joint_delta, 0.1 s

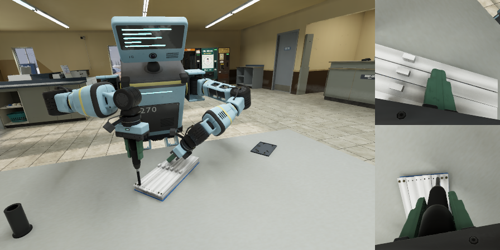R joints 122 28 -87 91 -89 95 99, 545 -129 164, 0 -2 -100, -59 -81 2, 34. L joints 114 29 -108 97 -49 54 -84, 406 12 44, -45 -55 -70, -77 64 -1, 0. Torso joints 367. Base. Camera 1173 -84 474, -92 23 -32, 25 97 -4

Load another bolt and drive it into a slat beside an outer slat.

R500501500507498497506466 L500500500500500500500501 B500500500
